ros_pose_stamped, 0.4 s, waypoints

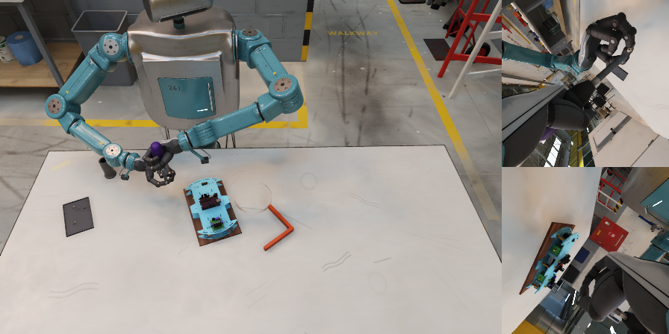R 465 -57 136, 80 56 -20, -58 82 -1, 0, tips 18 41 105, 19 53 107, 7 45 63. L 511 -94 277, 82 -56 -16, 58 80 15, 0, tips 36 -65 102, 19 -35 71, 5 -34 70. Base. Camera 1229 234 1148, -64 0 -77, 1 100 -1
right_pose: {position: {x: 0.4645, y: -0.0570, z: 0.1363}, orientation: {x: -0.236, y: 0.737, z: 0.188, w: 0.605}}
right_gripper: {position: 0.0000}
right_thumb: {thumb_x: 0.0183, thumb_y: 0.0407, thumb_z: 0.1052}
right_index: {index_x: 0.0195, index_y: 0.0534, index_z: 0.1069}
right_middle: {middle_x: 0.0066, middle_y: 0.0448, middle_z: 0.0630}
left_pose: {position: {x: 0.5111, y: -0.0945, z: 0.2773}, orientation: {x: 0.281, y: 0.707, z: -0.143, w: 0.633}}
left_gripper: {position: 0.0000}
left_thumb: {thumb_x: 0.0361, thumb_y: -0.0653, thumb_z: 0.1019}
left_index: {index_x: 0.0194, index_y: -0.0353, index_z: 0.0715}
left_middle: {middle_x: 0.0055, middle_y: -0.0343, middle_z: 0.0702}
base: {forward: 0.0000, left: 0.0000, turn_left: 0.000}

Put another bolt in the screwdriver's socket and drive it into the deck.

right_pose: {position: {x: 0.4634, y: -0.0554, z: 0.1361}, orientation: {x: -0.288, y: 0.723, z: 0.217, w: 0.590}}
right_thumb: {thumb_x: 0.0188, thumb_y: 0.0446, thumb_z: 0.1031}
right_index: {index_x: 0.0193, index_y: 0.0505, index_z: 0.1048}
right_middle: {middle_x: 0.0065, middle_y: 0.0448, middle_z: 0.0636}
left_pose: {position: {x: 0.5072, y: -0.1002, z: 0.2772}, orientation: {x: 0.325, y: 0.691, z: -0.180, w: 0.620}}
left_thumb: {thumb_x: 0.0336, thumb_y: -0.0750, thumb_z: 0.0957}
left_index: {index_x: 0.0215, index_y: -0.0463, index_z: 0.0554}
left_middle: {middle_x: 0.0055, middle_y: -0.0428, middle_z: 0.0537}
